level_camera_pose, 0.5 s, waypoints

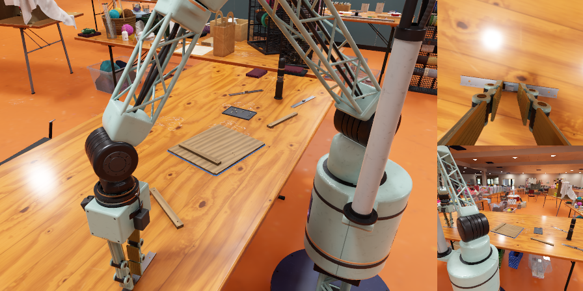R -205 690 574, 0 100 0, 34 0 94, 32. Base. Camera 728, 0 50 87, 100 -1 0
R449673394500600500534500594032 B500500500

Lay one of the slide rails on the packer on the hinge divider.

R449674393499600500534501594000
